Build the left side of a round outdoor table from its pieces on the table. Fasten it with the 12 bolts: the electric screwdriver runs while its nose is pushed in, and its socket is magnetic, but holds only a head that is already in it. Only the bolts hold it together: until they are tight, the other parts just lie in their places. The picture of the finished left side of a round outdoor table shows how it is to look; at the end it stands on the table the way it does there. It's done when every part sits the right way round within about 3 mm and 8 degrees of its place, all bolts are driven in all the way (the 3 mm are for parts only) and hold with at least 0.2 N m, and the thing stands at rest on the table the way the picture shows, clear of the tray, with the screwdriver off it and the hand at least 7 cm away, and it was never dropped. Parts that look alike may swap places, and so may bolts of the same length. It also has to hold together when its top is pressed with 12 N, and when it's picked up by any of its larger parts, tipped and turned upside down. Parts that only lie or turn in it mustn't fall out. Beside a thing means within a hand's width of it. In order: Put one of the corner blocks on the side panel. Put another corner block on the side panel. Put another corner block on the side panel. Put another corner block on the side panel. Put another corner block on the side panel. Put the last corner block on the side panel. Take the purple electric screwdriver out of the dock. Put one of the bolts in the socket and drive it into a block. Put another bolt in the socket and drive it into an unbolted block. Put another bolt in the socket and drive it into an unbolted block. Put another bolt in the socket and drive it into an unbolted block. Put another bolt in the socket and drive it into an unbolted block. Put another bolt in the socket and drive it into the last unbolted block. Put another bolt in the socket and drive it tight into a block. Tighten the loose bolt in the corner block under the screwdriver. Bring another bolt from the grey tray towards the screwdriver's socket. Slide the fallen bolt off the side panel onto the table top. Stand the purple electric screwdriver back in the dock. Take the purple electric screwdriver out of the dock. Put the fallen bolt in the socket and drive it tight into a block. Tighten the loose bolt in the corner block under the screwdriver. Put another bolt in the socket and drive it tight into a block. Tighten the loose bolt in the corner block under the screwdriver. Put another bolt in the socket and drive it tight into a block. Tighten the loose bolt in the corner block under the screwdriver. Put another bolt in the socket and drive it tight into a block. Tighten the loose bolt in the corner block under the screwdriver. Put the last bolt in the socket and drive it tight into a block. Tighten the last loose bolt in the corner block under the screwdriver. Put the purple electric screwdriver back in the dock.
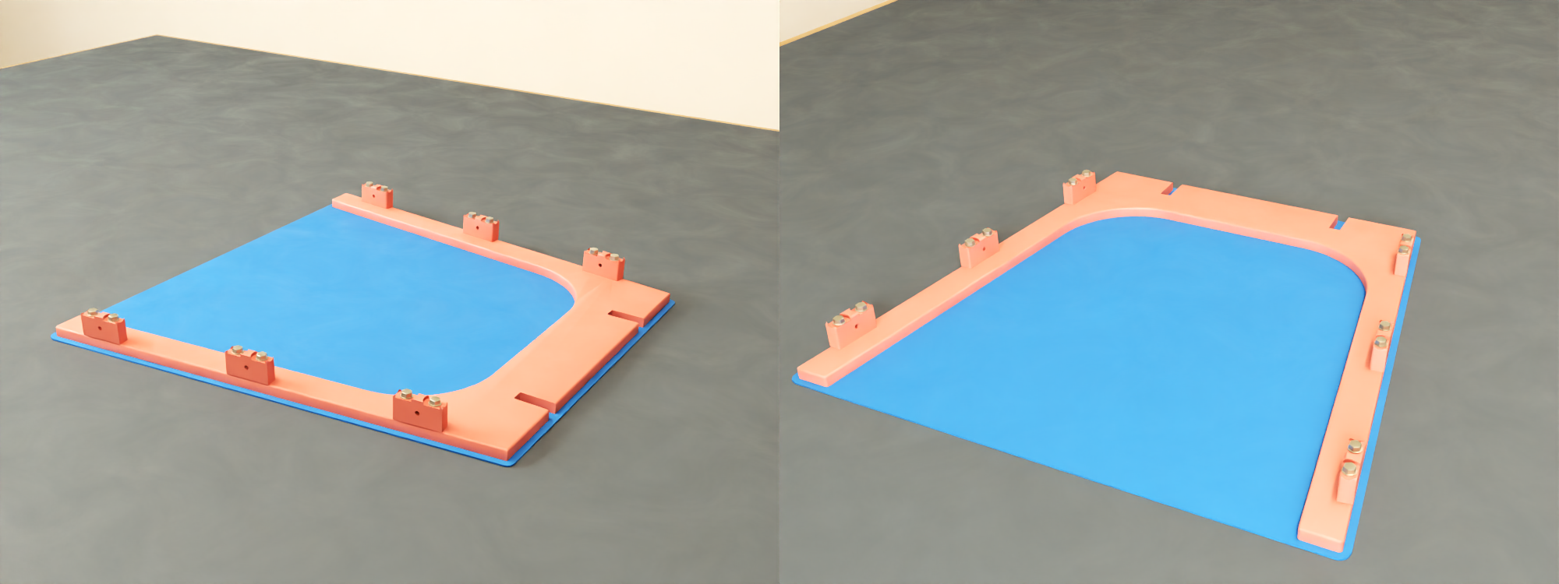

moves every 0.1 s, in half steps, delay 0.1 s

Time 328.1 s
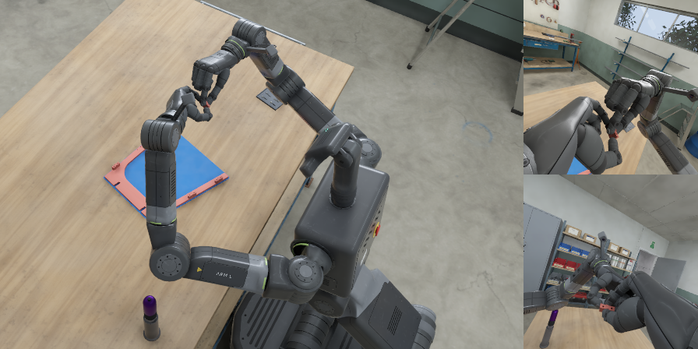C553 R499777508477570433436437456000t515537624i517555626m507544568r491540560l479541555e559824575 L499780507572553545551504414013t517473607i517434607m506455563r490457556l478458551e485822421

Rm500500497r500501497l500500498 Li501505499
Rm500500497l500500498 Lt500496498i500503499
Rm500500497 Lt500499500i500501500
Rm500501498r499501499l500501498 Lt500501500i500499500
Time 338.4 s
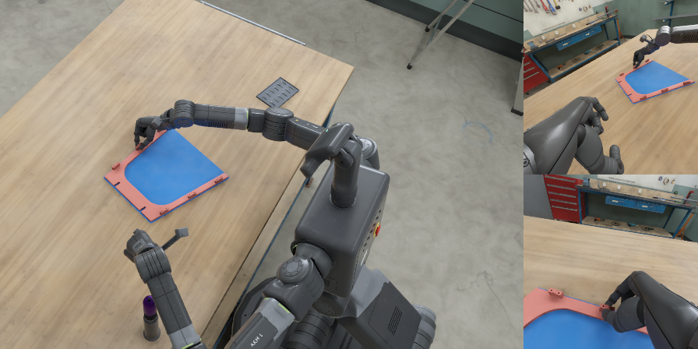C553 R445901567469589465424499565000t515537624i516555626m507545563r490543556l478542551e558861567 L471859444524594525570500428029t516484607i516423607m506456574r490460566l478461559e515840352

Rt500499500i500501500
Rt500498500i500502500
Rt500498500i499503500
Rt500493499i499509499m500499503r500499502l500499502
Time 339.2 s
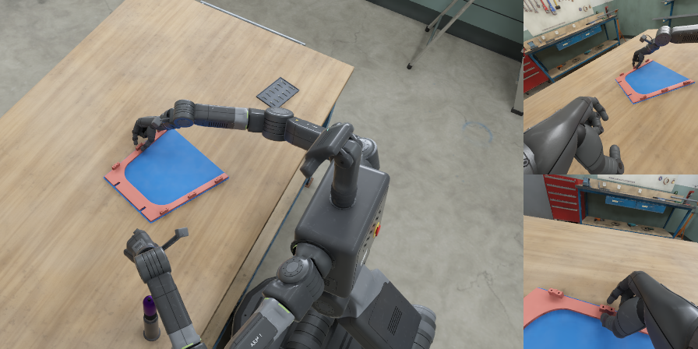C553 R445901567469589465424499565009t515529624i515564625m507543567r490541559l478540553e558861567 L471859444525594525570500428029t516484607i516423607m506456574r490460566l478461559e515840352

Rm499500502r500500502l500500503
Rm499500502r500500502
Rr500500502l501500502
Rm500500502r500500502
hold
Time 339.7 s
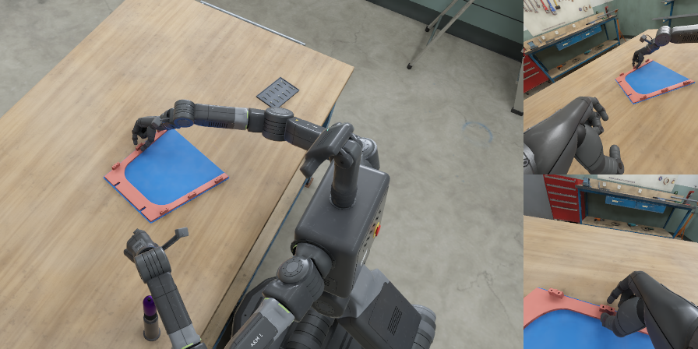C553 R445901567469589465424499565009t515530624i515564625m506543573r490541565l479539559e558861567 L471859444524594525570500428029t516484607i516423607m506456574r490460566l478461559e515840352

Rr500500502l500500501
Rr500499501
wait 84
R503496500 Lt500503502i499497502
R503484500 L497494500496500505500t499508510i498492511
R504470501 L491488498488502511500t500511515i499489517
R514454501501498498500 L484482497479504519500t500514514i500485514
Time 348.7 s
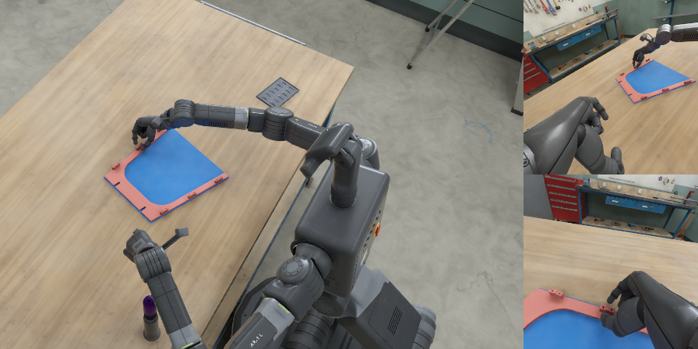C553 R445900567469589465424499565009t515530624i515564625m506543574r490540566l479539560e558861567 L470859444523595523570501428037t515489613i515417615m506456574r490460566l478461559e514841352

R532446502501494498500 L478478495473504527500t498517508i501487507
R562444504501488498500 L469474493465506536500t501516502i500485500e461498535
R589448505501482498500e571494565 L465470489457506543500t501512500
R606454503503480497500 L462468490453508545500t501506499
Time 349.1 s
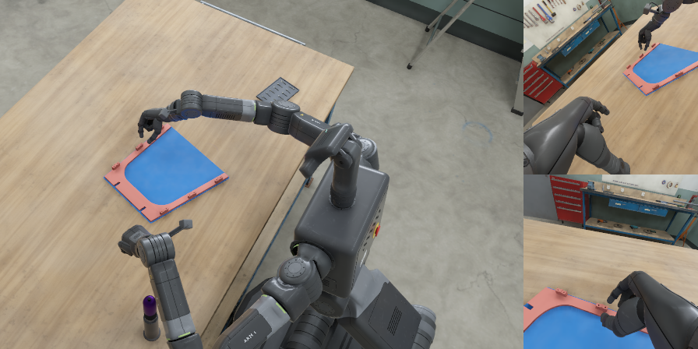C553 R453890567472589465421499561009t515530624i515564625m506543574r490540566l479539560e563859573 L464855442504600503567500426066t515508624i515398625m506456574r490460566l478461559e508841357

R608454503503478497500 L460468488455508546500
R607458502503478497500 L462472487455508546500
R606458503503478497500 L462472487454508547500
R606458503503478497500e584478543 L462472487452508546500
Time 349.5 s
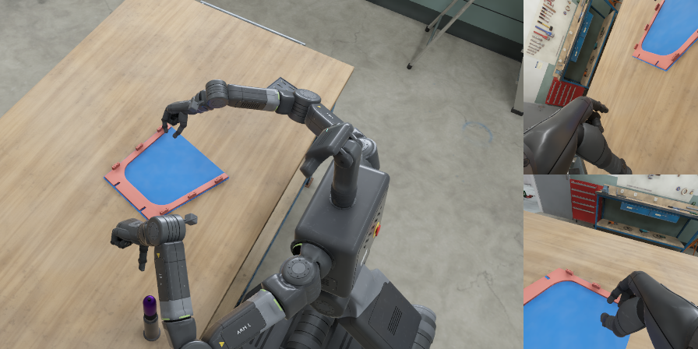C553 R473881568478590464413499550009t515530624i515564625m506543574r490540566l479539560e580858585 L454849438473592473564496423072t516512623i515395624m506456574r490460566l478461559e501839365

R607460505503478497500 L462474487452508546500
R606458506503478497500 L460474486455508546500
R605456508503478497500 L461474484455508546500
R606458506503478497500 L458474481455508546500
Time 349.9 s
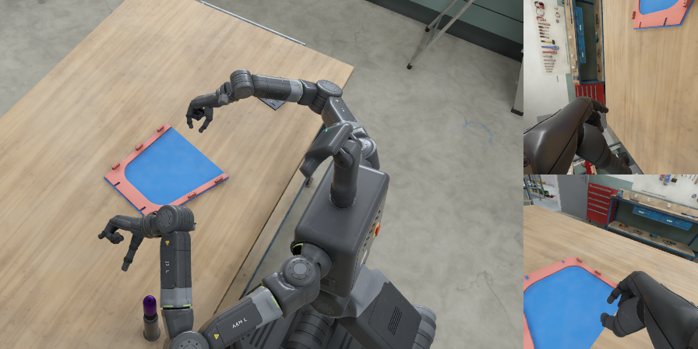C553 R494874569484592463407499537009t515530624i515564625m506543574r490540566l479539560e597854593 L445843434445567449562491422072t516512623i515395624m506456574r490460566l478461559e498838369

R606460503503478497500 L457476483455508546500
R603460504503478497500 L461480484459506541500
R599460506503478497500 L467484486465506536500
R589462505503480497500 L475486490474504528500
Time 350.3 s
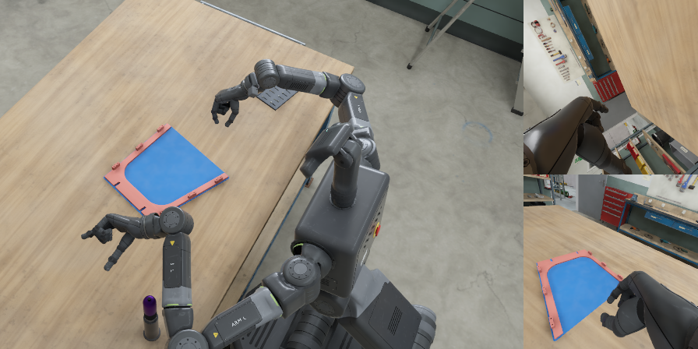C553 R515866570491593464403499523009t515530624i515564625m506543574r490540566l479539560e615848596 L436838431428531438561486422072t516512623i515395624m506456574r490460566l478461559e498839369

R577466504503482497500 L482490493481504520500
R561472501501486498500 L489494494487502513500
R547478499501490498500 L494496495491502508500
R531486500501494498500 L497496495
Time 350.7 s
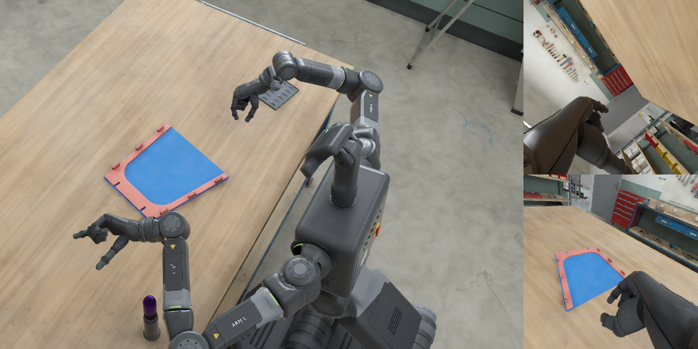C553 R528861571495594465401500513009t515530624i515564625m506543574r490540566l479539560e628842596 L433836430424515437561484423072t516512623i515395624m506456574r490460566l478461559e499840368

R521492499 L497498497499500502500
R511496499500498500500
R507496498 L501498498
hold
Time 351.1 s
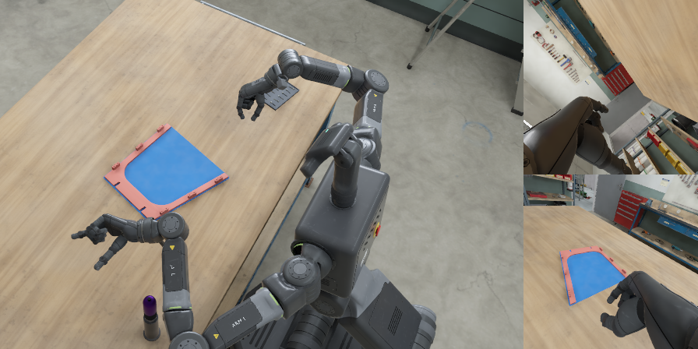C553 R533859571497594465401500510009t515530624i515564625m506543574r490540566l479539560e632840595 L432835429424512436562484423072t516512623i515395624m506456574r490460566l478461559e499840368

hold
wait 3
L501498498499500502500
hold
hold
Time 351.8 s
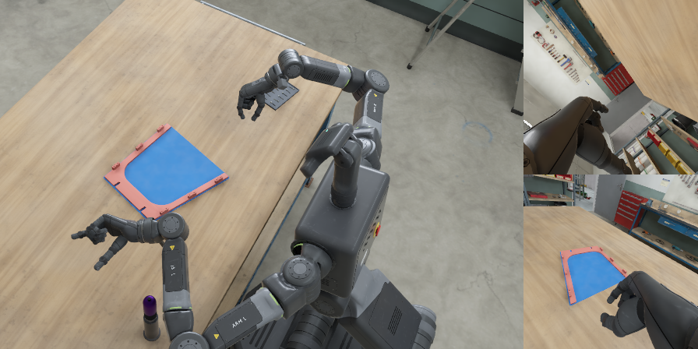C553 R533859571497594465401500510009t515530624i515564625m506543574r490540566l479539560e632840595 L432835429424511436562484423072t516512623i515395624m506456574r490460566l478461559e499840368

hold
B499500500
B493498500
B482495500
B468492500
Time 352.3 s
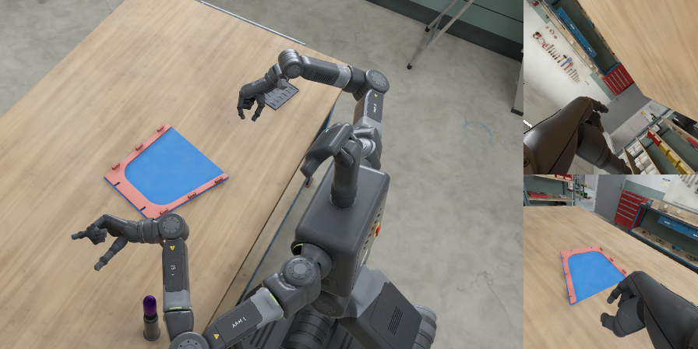C553 R533859570497594465401501510009t515530624i515564625m506543574r490540566l479539560e633840595 L432836429424511436562483423072t516512623i515395624m506456574r490460566l478461559e500840368

B457490500
B448488500
B442486500
B441486500
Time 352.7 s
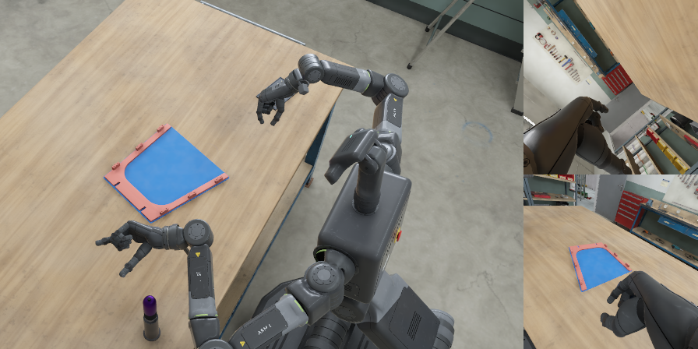C553 R552858566497594465401500510009t515530624i515564625m506543574r490540566l479539560e652840591 L451835425424511436562484423072t516512623i515395624m506456574r490460566l478461559e518840363

L497500503 B442486500
B446487500
B454489500
B463491500
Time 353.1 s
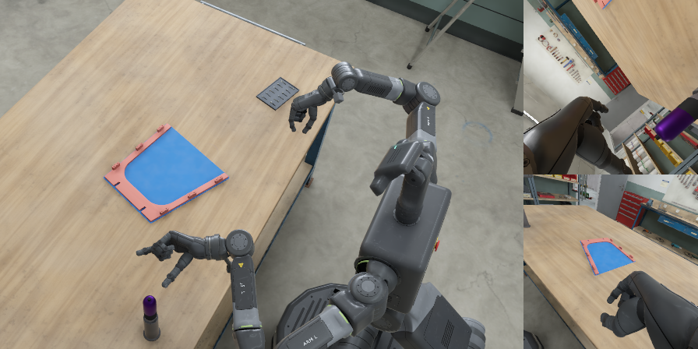C553 R577859561497594465401500510009t515530624i515564625m506543574r490540566l479539560e676840585 L476835419424511436562484423072t516512623i515395624m506456574r490460566l478461559e543840358

B476494500
B489497500
hold
hold
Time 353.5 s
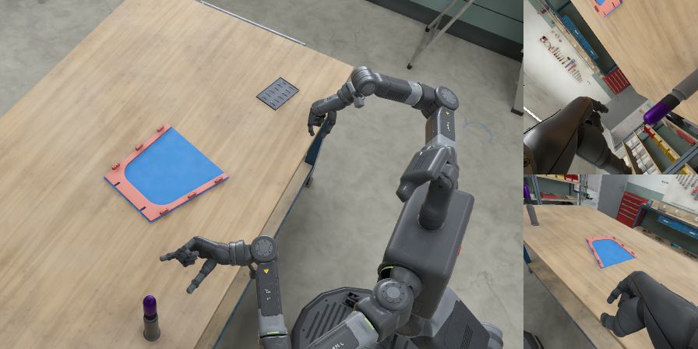C553 R589858558496594465401500510009t515530624i515564625m506543574r490540566l479539560e688840583 L488834417424511436562484423072t516512623i515395624m506456574r490460566l478461559e554840356

hold
hold
hold
hold
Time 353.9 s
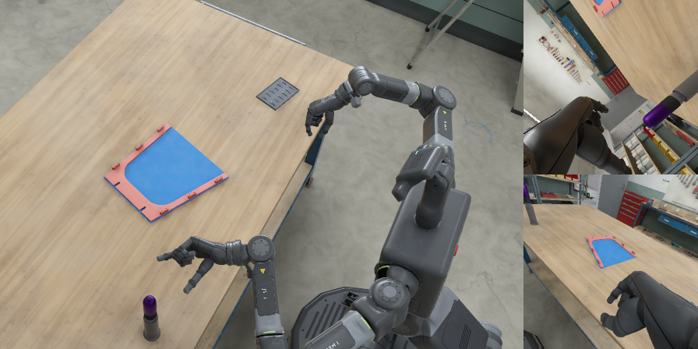C553 R588859558497594465401500510009t515530624i515564625m506543574r490540566l479539560e687840583 L487835417424511436562484423072t516512623i515395624m506456574r490460566l478461559e554840356

hold
hold
hold
hold
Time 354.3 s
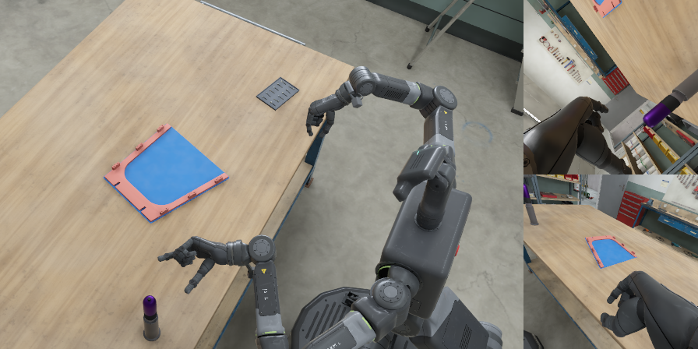C553 R588859558497594465401500510009t515530624i515564625m506543574r490540566l479539560e688840583 L487835417424511436562484423072t516512623i515395624m506456574r490460566l478461559e554840356

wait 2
L501502498
L501514498
L501530498
L503552500
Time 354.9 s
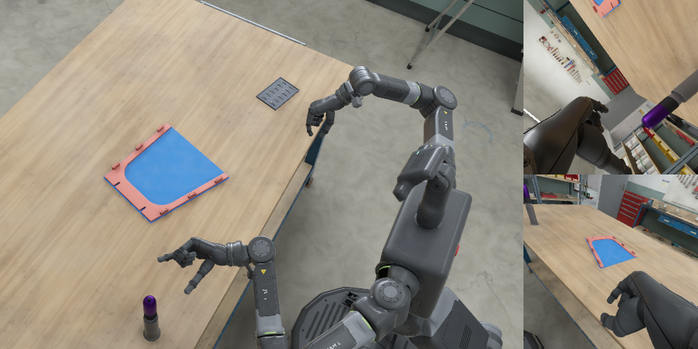C553 R588859558497594465401500510009t515530624i515564625m506543574r490540566l479539560e688840583 L487837417424511436562484423072t516512623i515395624m506456574r490460566l478461559e554841355

L503572500
L501596498
L500606497
L498602496
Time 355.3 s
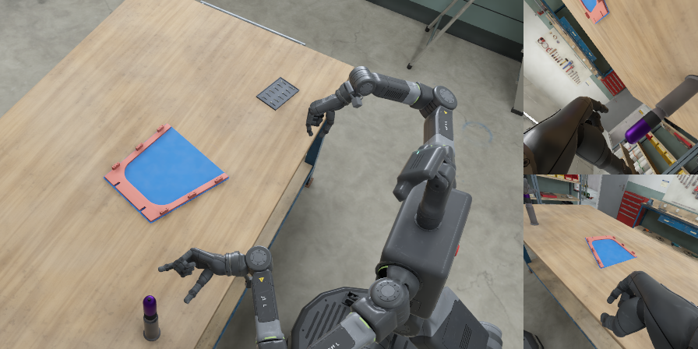C553 R588859558497594465401500510009t515530624i515564625m506543574r490540566l479539560e688840583 L487853417424511436562484423072t516512623i515395624m506456574r490460566l478461559e556845354

L500584497e506522499
L503564497
L504544498
L504526498
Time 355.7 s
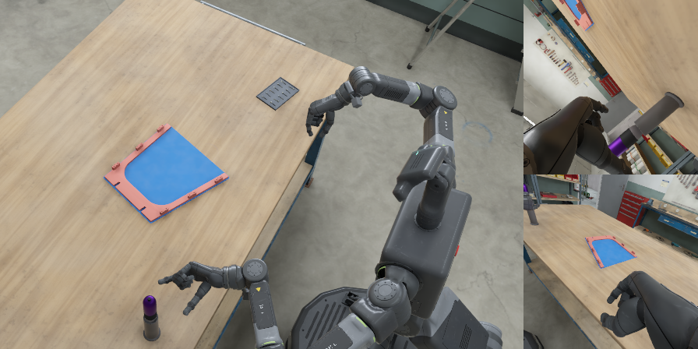C553 R588859558497594465401500510009t515530624i515564625m506543574r490540566l479539560e688840583 L487869416424511436562484423072t516512623i515395624m506456574r490460566l478461559e557850354

L503516500
L501506498
L501502498
L501500498
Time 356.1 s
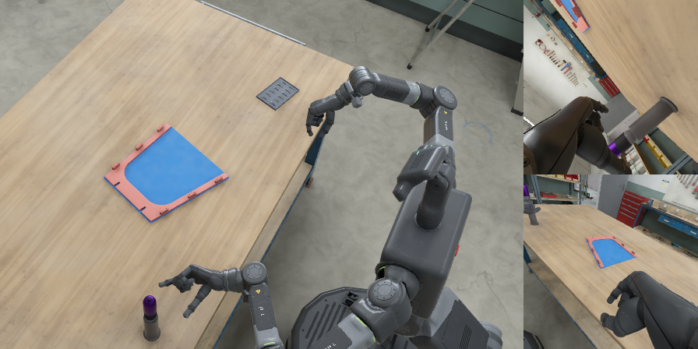C553 R588859558497594465401500510009t515530624i515564625m506543574r490540566l479539560e688840583 L487872417424511436562484423072t516512623i515395624m506456574r490460566l478461559e558852354

hold
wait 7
Li502499500m500500507r500501502l500501501
Li504499500m499495527r500502518l501503511
Li505500500m498469546r498481546l500495533
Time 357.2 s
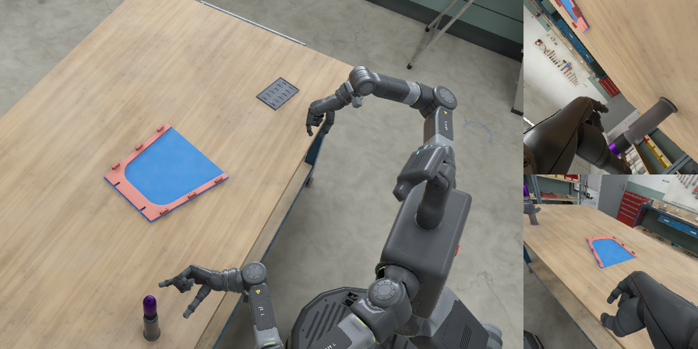C553 R588859558497594465401500510009t515530624i515564625m506543574r490540566l479539560e688840583 L487873417424511436562484423072t516512623i515395624m506456574r490460566l478461559e558852354

Li504500500m498446542r498450553l496466547
Li503500500m499449524r498438536l491437533
hold
Lm500484500r500475499l498468496
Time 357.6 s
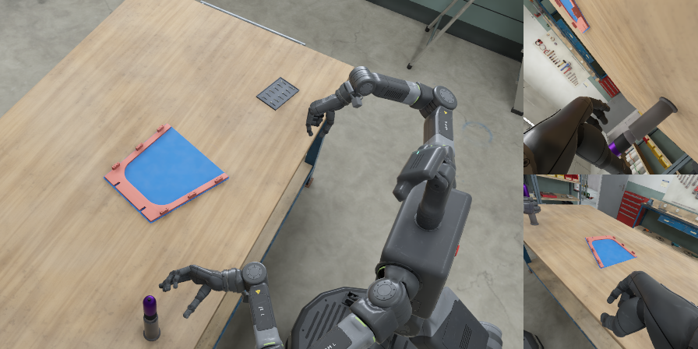C553 R588859558497594465401500510009t515530624i515564625m506543574r490540566l479539560e688840583 L487873417424511436562484423095t515512623i520394624m504410625r488419623l475432608e558852354

Lm500491500r500489499l501489495
Ll501495497
Ll500497499
hold
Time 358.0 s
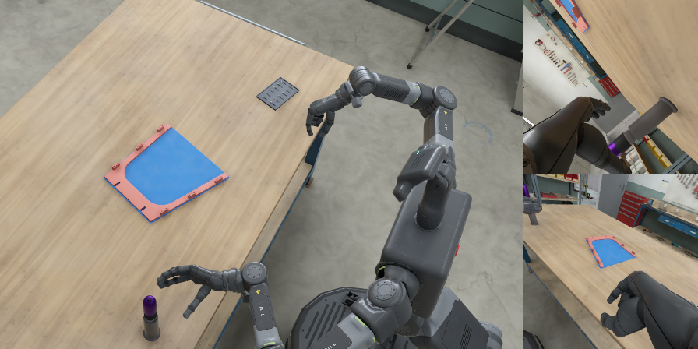C553 R588859558497594465401500510009t515530624i515564625m506543574r490540566l479539560e688840583 L487873417424511436562484423096t515512623i521394624m504394625r488394622l472399603e558852354

hold
Ll500498499
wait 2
L497498495
L487498487
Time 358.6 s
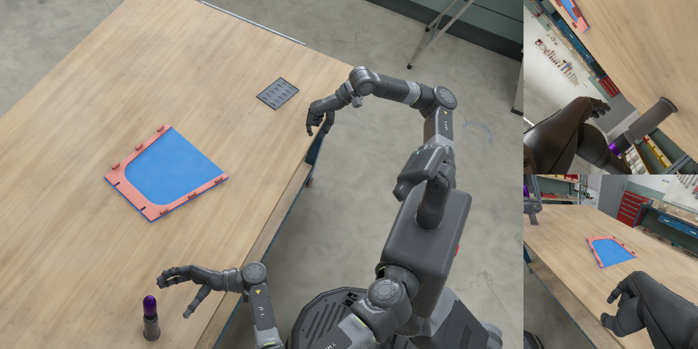C553 R588859558497594465401500510009t515530624i515564625m506543574r490540566l479539560e688840583 L487873417424511436562484423096t515512623i521394624m504394625r488394622l472396602e558852354

L476498475
L464498465
L456498459
L453498459
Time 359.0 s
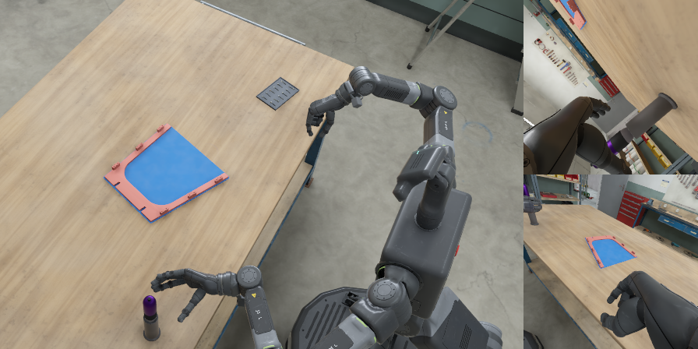C553 R588859558497594465401500510009t515530624i515564625m506543574r490540566l479539560e688840583 L482873413424511436562484423096t515512623i521394624m504394625r488394622l472395602e559851352

L453498459
L453498459
L453496459
L453496459
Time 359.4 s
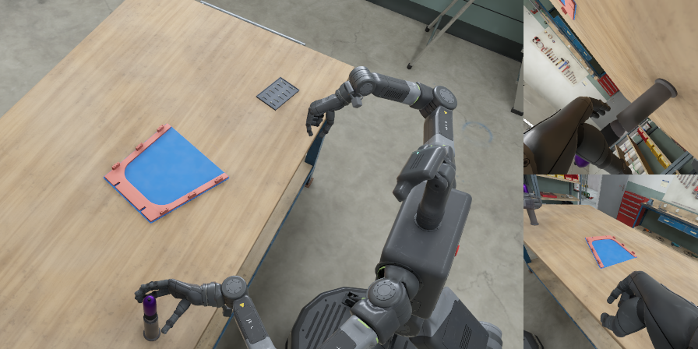C553 R588859558497594465401500510009t515530624i515564625m506543574r490540566l479539560e688840583 L472873405424511436562484423096t515512623i521394624m504394625r488394622l472395602e561849349

L459494464
L468498469
L479498478
L486498486
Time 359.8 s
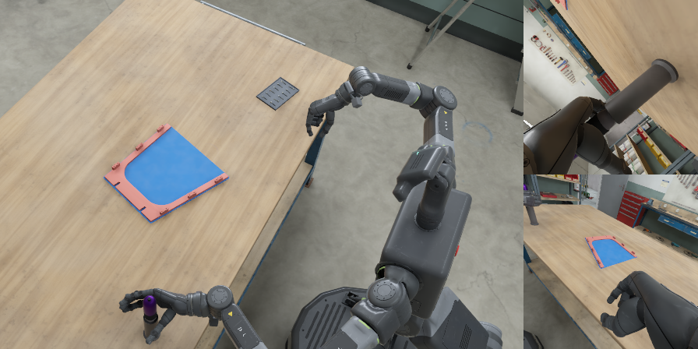C553 R588859558497594465401500510009t515530624i515564625m506543574r490540566l479539560e688840583 L464873398424511436562484423096t515512623i521394624m504394625r488394622l472395602e562848348

L491498492
L495498496
L500498497
L500498497
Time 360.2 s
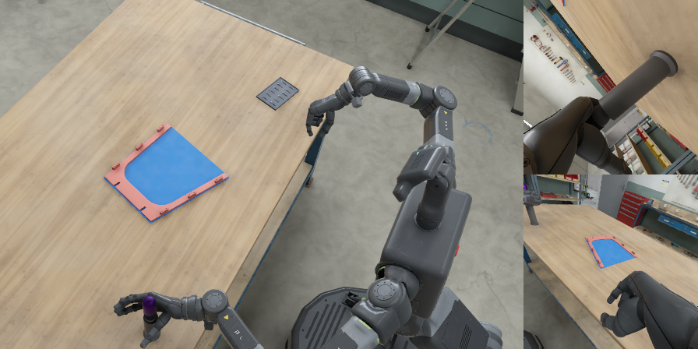C553 R588859558497594465401500510009t515530624i515564625m506543574r490540566l479539560e688840583 L461873396424511436562484423096t515512623i521394624m504394625r488394622l472395602e562848348

hold
hold
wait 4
Li500502501
Lt501497501i500507502m500502500
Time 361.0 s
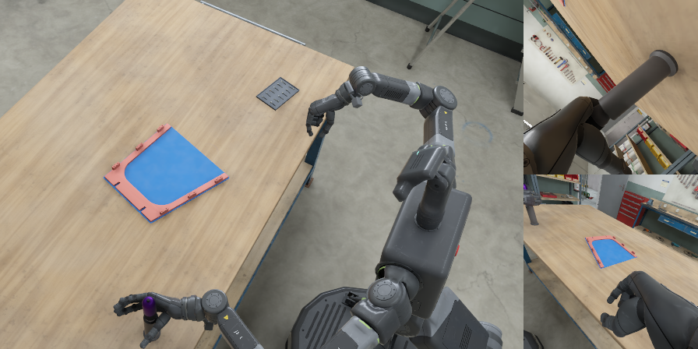C553 R588859558497594465401500510009t515530624i515564625m506543574r490540566l479539560e688840583 L461873396424511436562484423096t515512623i521394624m504394625r488394622l472395602e562848348

Lt507481504i500539500m500519498r500509502l500503502
Lt513455500i499563476m501557478r501547493l501523507
Lt516435486i499556446m501563450r502567465l505558495
Lt512442477i499526444m502543447r502557440l507566465
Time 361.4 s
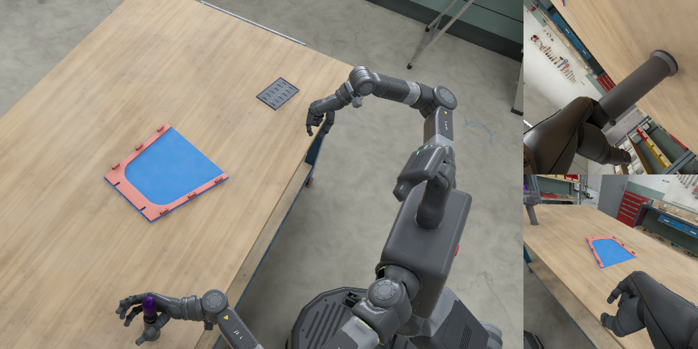C553 R588859558497594465401500510009t515530624i515564625m506543574r490540566l479539560e688840583 L461873396424511436562484423028t525484627i521447615m504433616r488423622l472409608e562848348

Lt505466480i500501465m501513463r502525446l506543448
Lt503486489i500495486m500501483l501512457
Lt502493494i500497488m500499486r500498487
L504498501t500495494i500496487m500498486r500496484l499496482
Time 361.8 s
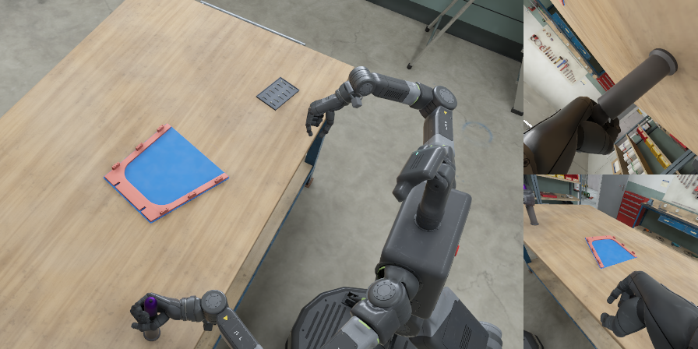C553 R588859558497594465401500510009t515530624i515564625m506543574r490540566l479539560e688840583 L461873395424511436562484423000t534441607i520462575m505462575r490466573l479466571e562848348

Lt499493493i501495487m500497486r500495483l499494481
L504492501t499497498i501494486m500496485r500494482l499493482
L506480499i501493486m500495484l499491479
L504460501t500498500i501493485m500494485r499492483l499491478e501480496
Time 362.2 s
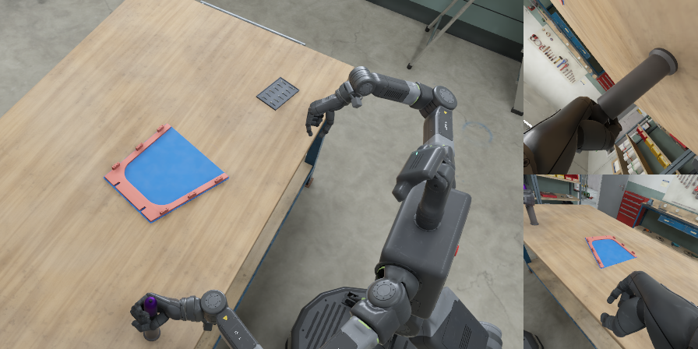C553 R588859558497594465401500510009t515530624i515564625m506543574r490540566l479539560e688840583 L461873395424511436562484423000t534438603i520463574m505463574r490467571l479467570e562848348

L504434501m500493484r499491483
L502418501503500500500i501492485m500492484r499491481l500492480
L502410501m500492483r499490482
L502406501i500492485r500491480l500492479
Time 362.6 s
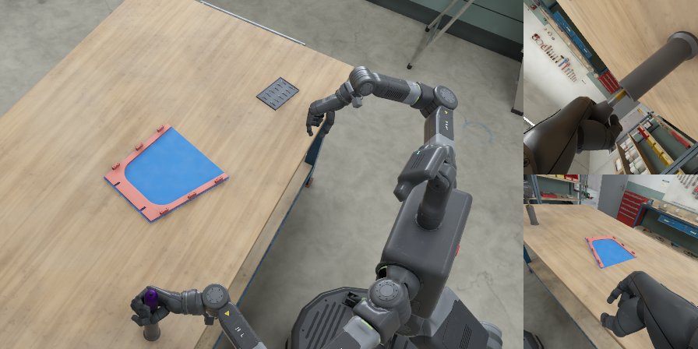C553 R588859558497594465401500510009t515530624i515564625m506543574r490540566l479539560e688840583 L461863395424511436562484423000t535438604i520463573m506463573r490467571l479468569e562844347

L503406500
L503416500i500492484m500492483r500490479l500492478
L503432500m500492482r499490480
L503452500
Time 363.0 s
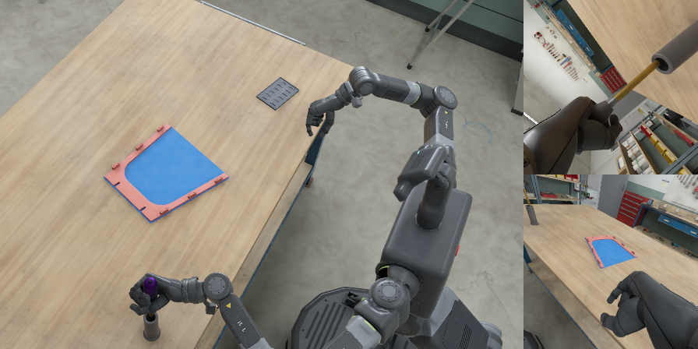C553 R588859558497594465401500510009t515530624i515564625m506543574r490540566l479539560e688840583 L461844395424511436562484423000t535438604i520464572m506464572r491468570l479470568e561840347

L503468500i500492484m499491482r499489480l499491478
L502478501r499489479
Lm499491482
L501492498r499489479l499491477
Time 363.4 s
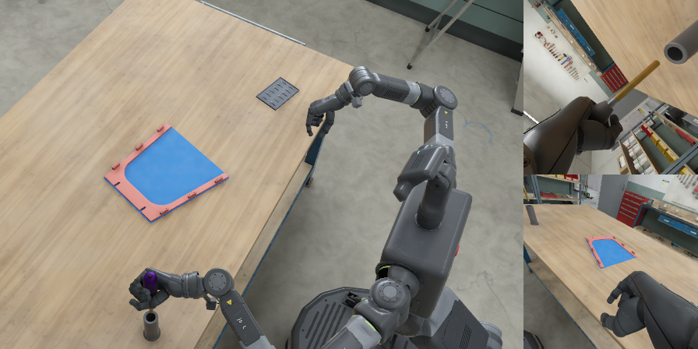C553 R588859558497594465401500510009t515530624i515564625m506543574r490540566l479539560e688840583 L461839395424511436562484423000t535439604i520465571m506465572r491469569l479470568e561839348

Lm499491482
L501494498r499489478
hold
Lm499490482
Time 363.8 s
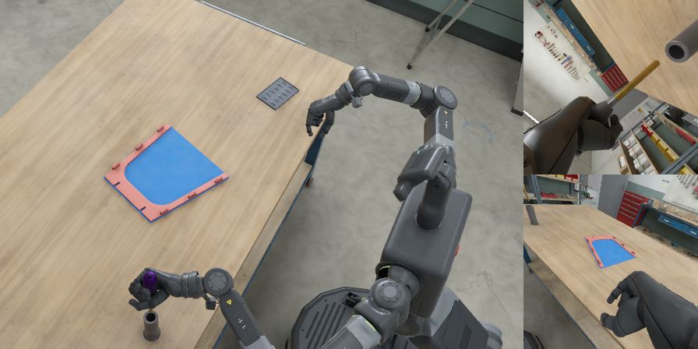C553 R588859558497594465401500510009t515530624i515564625m506543574r490540566l479539560e688840583 L461838395424511436562484423000t535439604i520465571m505466571r491470569l479471567e560839348

hold
hold
hold
hold
hold
Li500491485l500490477
hold
hold
Li500491486
hold
hold
hold
hold
hold
hold
hold
hold
hold
Ll499490478
hold
hold
hold
hold
Ll499490478
hold
hold
hold
Li500491487r499488478l498490478
hold
Lm500490482
hold
hold
Lm499490482l499490479
hold
hold
hold
hold
hold
hold
hold
hold
hold
hold
hold
Li500490487
hold
hold
hold
hold
hold
hold
Lm499490483
hold
hold
hold
hold
hold
Ll498490479
hold
hold
hold
Lr498488479
Ll499490479
hold
hold
hold
hold
Lr499488479
hold
hold
hold
hold
hold
hold
hold
hold
hold
hold
hold
Li501491487
hold
Lr499488479l498490479
hold
hold
hold
hold
Ll499490479
hold
hold
Li500491487
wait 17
Ll498490479
hold
Li499490487
hold
hold
hold
hold
Ll499490479
Li500491487
hold
hold
Li501491487
hold
hold
hold
hold
hold
Rt500494502i500507502
Rt500481503i499521503
Rt500469501i499533500
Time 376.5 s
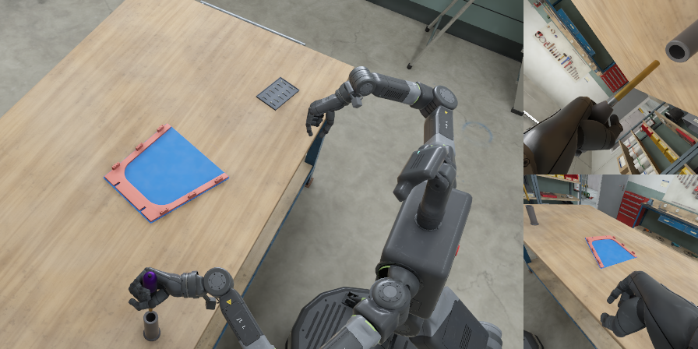C553 R588859558497594465401500510011t515529625i515566626m506543574r490540566l479539560e688840583 L461838395424511436562484423000t535439604i520465571m505466571r491470568l480472567e560839348

Rt500466498i500533497
Rt500474496i501522496
hold
hold
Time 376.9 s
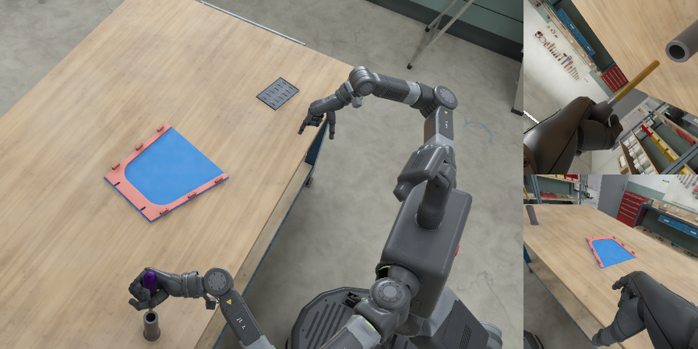C553 R588859558497594465401500510064t515494625i515603625m506543574r490540566l479539560e688840583 L461838395424511436562484423000t535439604i520465571m505466571r491470568l480472567e560839348

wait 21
Li500491487
hold
hold
hold
hold
Lm499490484
hold
hold
hold
hold
hold
hold
Rt500505501i500499500
R503502503500504500500t500511501i500493501 L508496506503502500500
R506508505500512500500t500515501i500489501 L516498518506504499500l498490480
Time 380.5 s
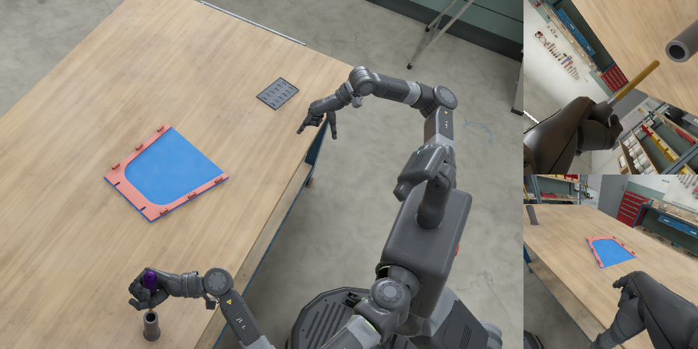C553 R588859558497594465401500510070t515489623i515603625m506543574r490540566l479539560e688840583 L461838395424511436562484423000t535439604i520465571m505466571r491470568l480472567e560839348

R511516512503524500500t500513497i500491499 L528500536510506498500
R517524517504534498500t500511492i500495499 L538500552513510497500m499490483
R522534521504546498500t501513483i500494491 L547500569515512497500e492498506
R524544525504556498500t501510485i500489484 L555500581517516498500
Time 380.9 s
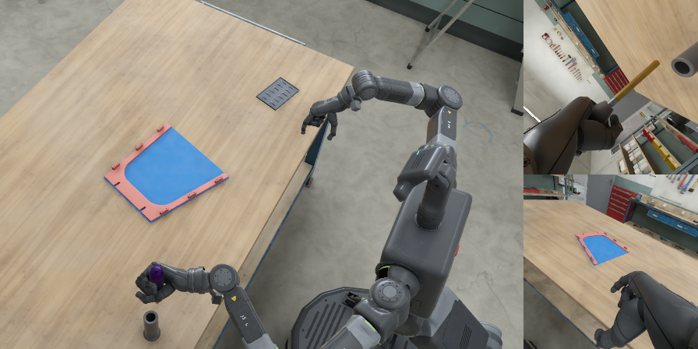C553 R589862560493594467403501524046t515506622i515590625m506543574r490540566l479539560e692838582 L465839402421515440558488420000t535439604i520465571m505466571r491470568l479472567e560839348

R525548526504560498500t501511490i501489483 L560500588520516498500l499490479
R527546527506562499500t501511496i501491489 L563502590521518496500
R527548524505564497500t501511499i501490496 L563504590521518496500
R527546524505564497500t500504499i501490499 L563506590521518496500
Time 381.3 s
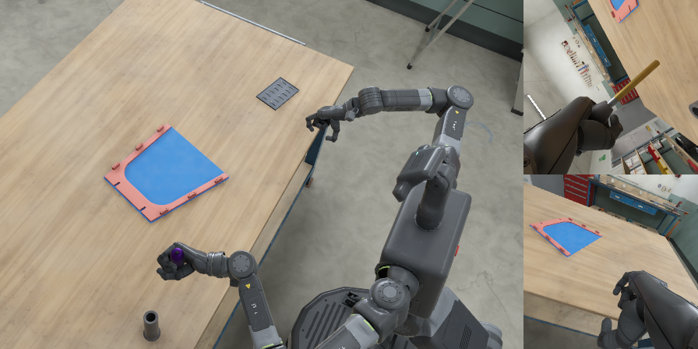C553 R593870565484595474417501556028t516518607i516578609m506543574r490540566l479539560e699835580 L475839417416521450550497414000t535439604i520465571m505466571r491470568l479472567e558840351

R524548525505564497500t500503500i500495500 L562506592521518496500
R524546525506564499500t500503500i500495500 L562506592520518498500e475512537
R521542522506558499500t500497499i501497499l500500499 L562506589520516498500
R519538518504550498500t500504497i501490496m500500498r500501498l500500498 L562504589521516496500
